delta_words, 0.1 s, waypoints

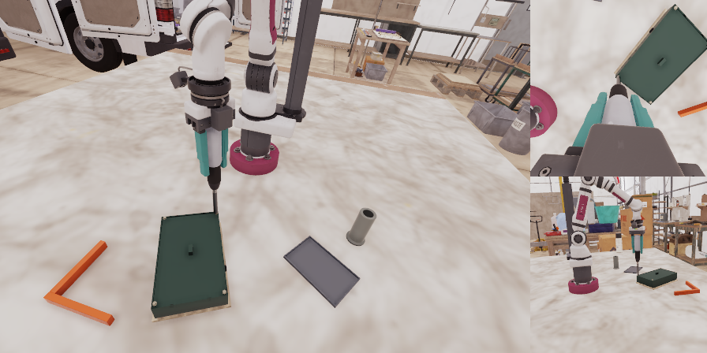R -75 303 407, 1 100 -1, -68 0 -73, 34. Camera 1258, 6 62 78, 99 -10 0

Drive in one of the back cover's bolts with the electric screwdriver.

R right 2 down 4 tipaway 0 close 34
